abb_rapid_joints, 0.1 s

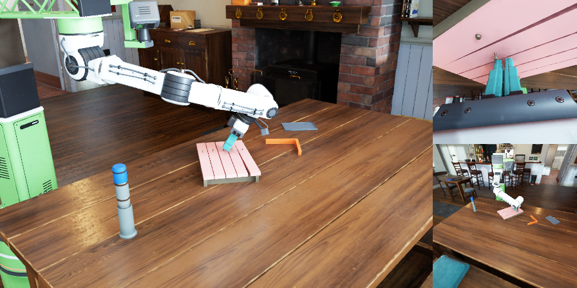R joints 8 83 -108 62 -69 96 37, 749 226 57, -51 -14 -85, 26 -97 0, 6. Torso joints 351. Base. Camera 1329 -1084 625, -40 84 -36, 91 42 -3
MoveAbsJ [8.2,82.7,-107.7,62.2,-68.8,95.7,37.4], vmax, fine, tool0;
g_MoveTo 6.1;
Set_torso [351.0];
Set_base [0.0,0.0,0.0];

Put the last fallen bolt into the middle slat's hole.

MoveAbsJ [8.5,82.6,-107.8,62.4,-68.9,95.6,37.4], vmax, fine, tool0;
g_MoveTo 0.1;
